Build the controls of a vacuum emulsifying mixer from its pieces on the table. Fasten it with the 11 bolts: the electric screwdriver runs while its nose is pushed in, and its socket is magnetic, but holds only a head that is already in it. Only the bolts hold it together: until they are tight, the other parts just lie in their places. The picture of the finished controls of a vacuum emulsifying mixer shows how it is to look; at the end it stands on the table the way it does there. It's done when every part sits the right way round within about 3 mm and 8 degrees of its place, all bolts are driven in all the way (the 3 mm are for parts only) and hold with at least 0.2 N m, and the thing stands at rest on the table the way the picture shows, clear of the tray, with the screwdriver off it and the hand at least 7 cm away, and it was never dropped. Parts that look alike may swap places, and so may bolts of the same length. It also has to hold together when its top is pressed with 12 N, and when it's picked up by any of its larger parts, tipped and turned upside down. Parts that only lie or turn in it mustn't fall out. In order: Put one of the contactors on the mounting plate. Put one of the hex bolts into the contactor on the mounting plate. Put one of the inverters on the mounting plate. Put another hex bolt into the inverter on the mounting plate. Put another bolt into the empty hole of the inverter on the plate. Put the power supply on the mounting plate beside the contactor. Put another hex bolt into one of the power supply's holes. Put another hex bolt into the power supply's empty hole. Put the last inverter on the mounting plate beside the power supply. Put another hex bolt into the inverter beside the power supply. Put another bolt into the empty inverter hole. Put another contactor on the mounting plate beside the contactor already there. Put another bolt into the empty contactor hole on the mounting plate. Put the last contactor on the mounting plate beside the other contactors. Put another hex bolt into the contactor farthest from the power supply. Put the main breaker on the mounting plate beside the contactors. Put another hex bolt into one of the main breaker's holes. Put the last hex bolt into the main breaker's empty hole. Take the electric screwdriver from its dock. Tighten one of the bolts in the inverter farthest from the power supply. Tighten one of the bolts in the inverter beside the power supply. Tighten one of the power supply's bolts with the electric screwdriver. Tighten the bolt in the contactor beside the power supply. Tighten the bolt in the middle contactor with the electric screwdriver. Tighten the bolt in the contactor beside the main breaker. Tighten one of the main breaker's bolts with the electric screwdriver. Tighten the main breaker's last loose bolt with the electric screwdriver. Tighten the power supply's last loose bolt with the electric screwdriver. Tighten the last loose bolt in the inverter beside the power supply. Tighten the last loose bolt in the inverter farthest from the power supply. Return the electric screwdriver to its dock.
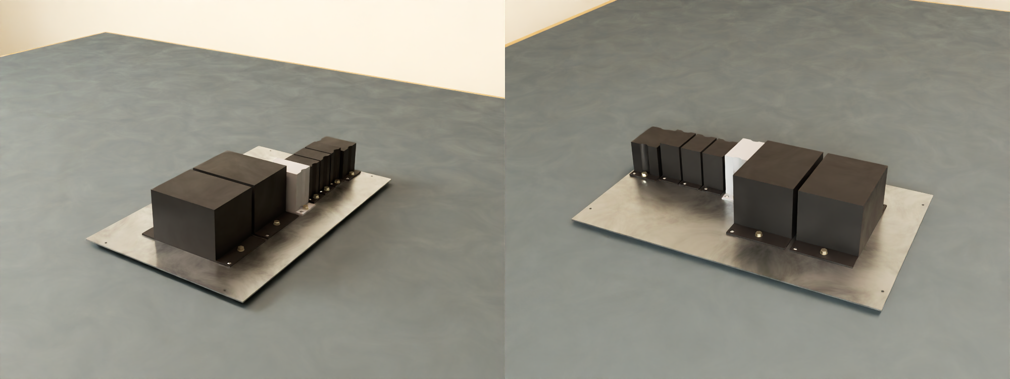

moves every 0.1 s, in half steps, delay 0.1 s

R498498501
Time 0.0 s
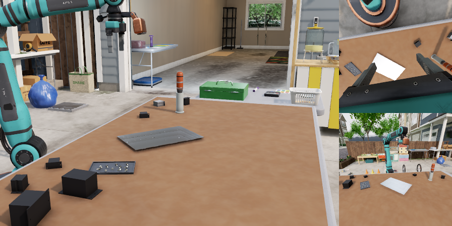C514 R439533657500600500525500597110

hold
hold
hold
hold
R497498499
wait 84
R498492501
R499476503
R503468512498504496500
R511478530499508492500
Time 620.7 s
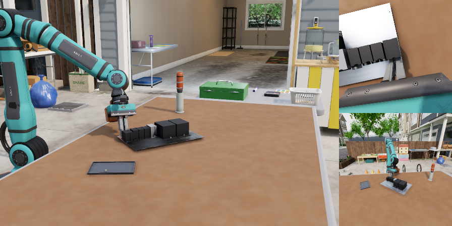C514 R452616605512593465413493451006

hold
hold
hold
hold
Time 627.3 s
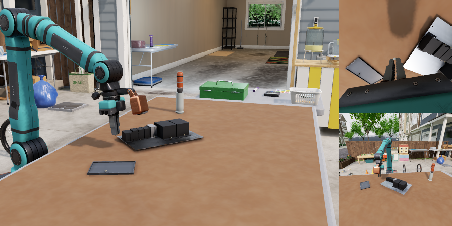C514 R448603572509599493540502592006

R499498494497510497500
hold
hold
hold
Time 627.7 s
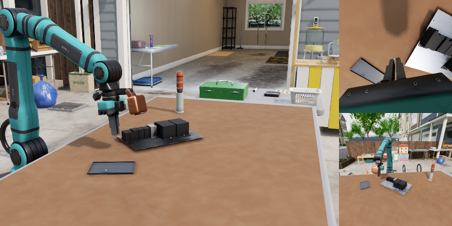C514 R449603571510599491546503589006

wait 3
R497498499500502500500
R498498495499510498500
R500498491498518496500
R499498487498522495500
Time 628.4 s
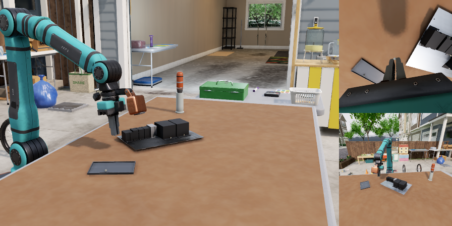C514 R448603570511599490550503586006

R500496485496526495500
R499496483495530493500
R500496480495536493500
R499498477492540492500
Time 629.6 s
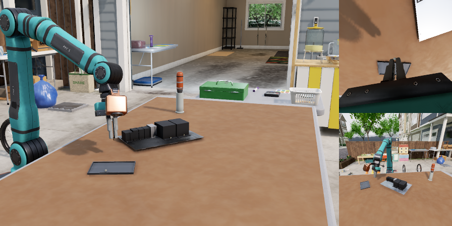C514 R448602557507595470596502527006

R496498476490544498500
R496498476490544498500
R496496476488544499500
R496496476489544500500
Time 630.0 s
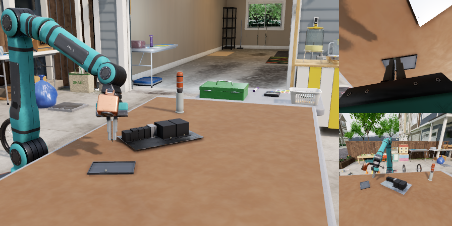C514 R448602552500593464600501502006

R494496476489544500500
R494498476492544501500
R494496476492542501500
R494498476490542502500
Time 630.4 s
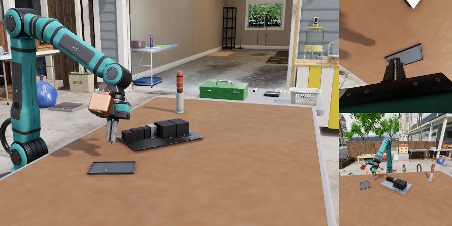C514 R447602548489591460597501475006

R495498478490544502500
R495498478491544504500
R495496478491544504500
R493498479492544506500
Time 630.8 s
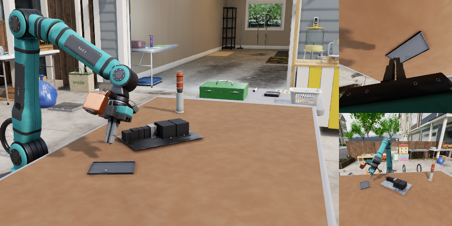C514 R446602544476589460586500449006

R493496479493544505500
R493496479493544505500
R494496481493544505500
R495496483494544507500
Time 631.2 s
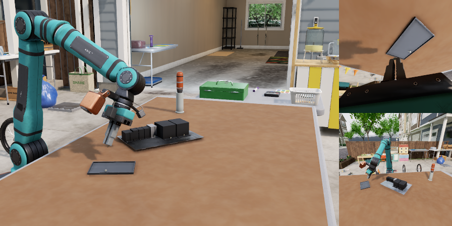C514 R445602540463586465569500427006

R495496483494544507500
R495498483495544509500
R493496484495544509500
R495496483497544508500
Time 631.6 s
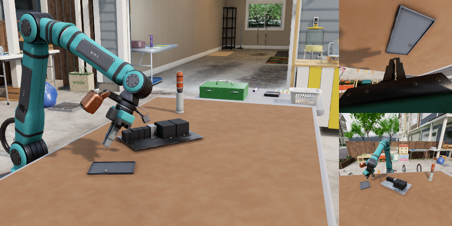C514 R445602536451583474546500411006

R496496482497544508500
R496498482497544508500
R496500482500544509500
R496500480500542509500
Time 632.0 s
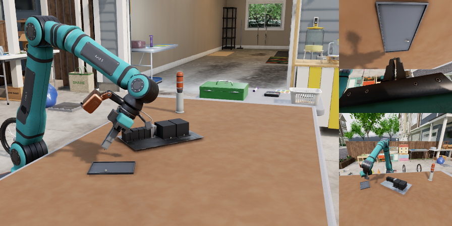C514 R444602533441580488520499402006

R498502475500538509500
R498506470499534507500
R499512468500526504500
R499518472501516502500
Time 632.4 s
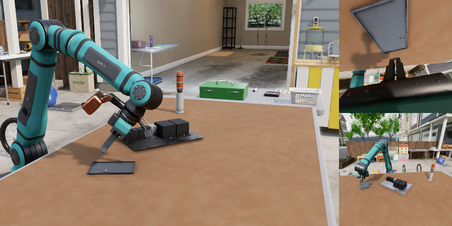C514 R444603527437577501498500400006

R497520479501508502500
R498514490
hold
hold
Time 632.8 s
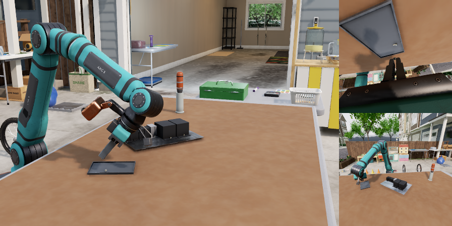C514 R444607524436577504494500400006

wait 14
R497500503501500502500
R493504503501500506500
R489510505500500511500
R486512504500502515500
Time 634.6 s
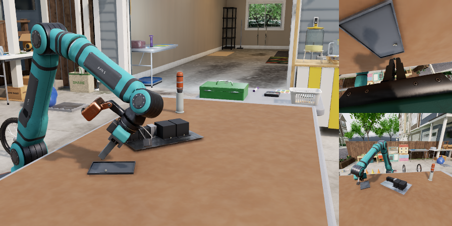C514 R443607524434575504494500400006

R486512504501502517500
R488512503503500521500
R491514504503500521500
R491514504501500522500
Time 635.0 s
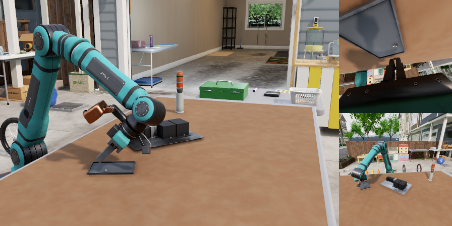C514 R441611525425566505494501400006

R493514503501500517500
R495514502501500513500
R496512502500500509500
R496512502
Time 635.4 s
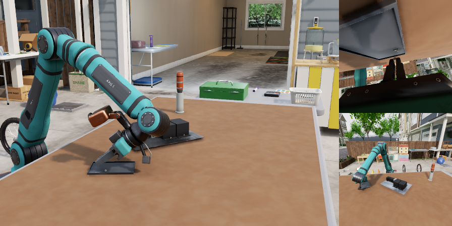C514 R440614525419559506493500400006

R496512502
R496510502
hold
R499500503
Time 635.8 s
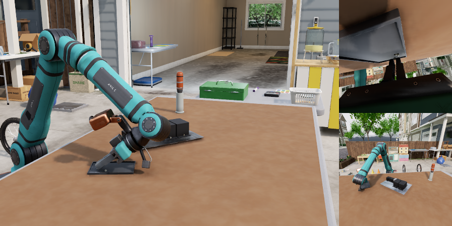C514 R440616525419558505494500400006

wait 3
R498498501
hold
hold
R499496503500500500514
R499496503500500500508
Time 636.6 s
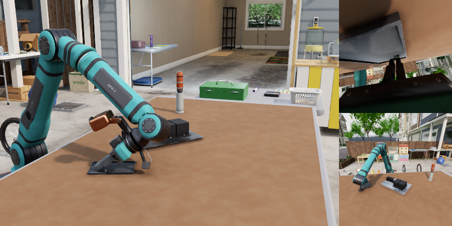C514 R440616525419558505493500400020

hold
hold
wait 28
R498484501
R500470500
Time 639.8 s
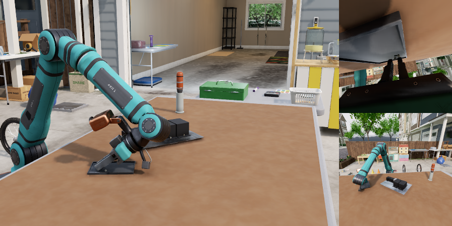C514 R440615525419558505494500400014

R501462502500498491500
R503468503499494483500
R508476503500488474500
R513480505499486468540
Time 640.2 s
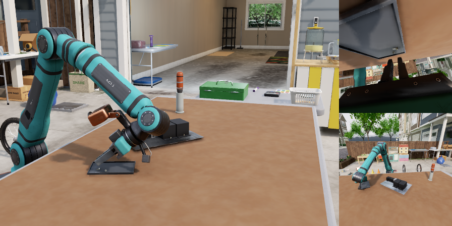C514 R440610525423563504496500400014

R520484506499484463540
R526484508500484461540
R528488510501482458540
R531488511501482458540
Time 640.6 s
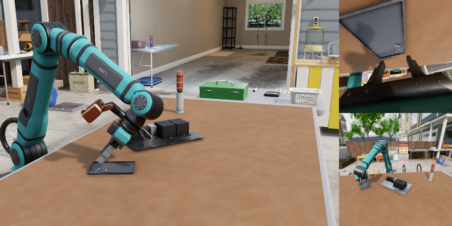C514 R445608526441581496507501400087

R529486511502482460523
R529486511504484459500
R527486512505484461500
R526488510506484463500
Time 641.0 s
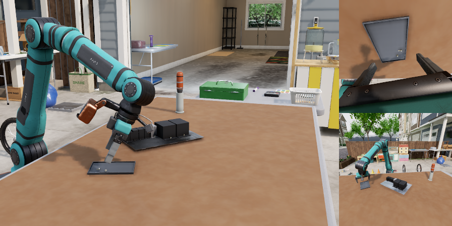C514 R450606528464593494518500402110

R523494512506486469500
R519504509506488473500
R511514506505492481500
R506520504503496488500
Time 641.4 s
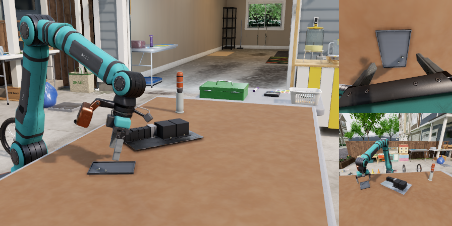C514 R454607529481598495526500403110

R502518504
hold
hold
hold
